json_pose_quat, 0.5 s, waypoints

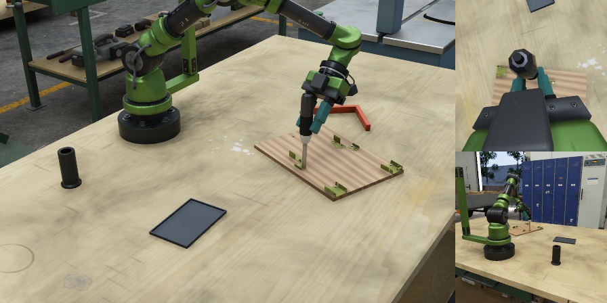R 462 55 881, -7 -65 -76, -99 10 0, 28. Camera 1064 -1059 1503, -53 70 -48, 80 59 -2
{"arm": {"position": [0.462, 0.055, 0.881], "rotation": [0.259, 0.629, -0.696, 0.231], "gripper": 0.028}}

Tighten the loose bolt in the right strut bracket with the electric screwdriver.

{"arm": {"position": [0.461, 0.054, 0.884], "rotation": [0.257, 0.629, -0.697, 0.229], "gripper": 0.000}}
